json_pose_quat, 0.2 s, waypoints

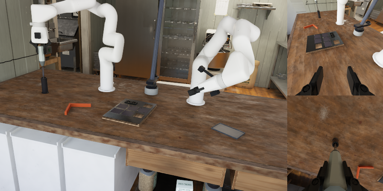R 298 -689 297, -1 -1 -100, -37 93 -1, 34. L 419 329 200, -33 -77 -54, -92 39 0, 56. Camera 1652 373 604, -91 -24 -35, -27 96 5
{"right": {"position": [0.298, -0.689, 0.297], "rotation": [0.004, 0.186, -0.983, 0.006], "gripper": 0.034}, "left": {"position": [0.419, 0.329, 0.200], "rotation": [0.399, 0.486, -0.731, 0.264], "gripper": 0.056}}

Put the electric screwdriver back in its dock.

{"right": {"position": [0.297, -0.689, 0.276], "gripper": 0.000}}
